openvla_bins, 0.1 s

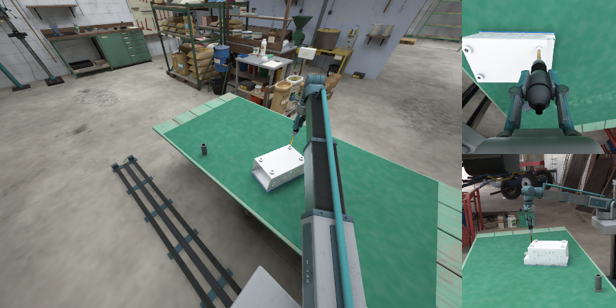R 371 -158 856, 0 69 72, 86 -37 35, 29. Base. Head 44 46. Camera 811, 0 -70 -72

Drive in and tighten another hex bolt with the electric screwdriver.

134 135 118 128 130 131 0 128 128 128 128 128
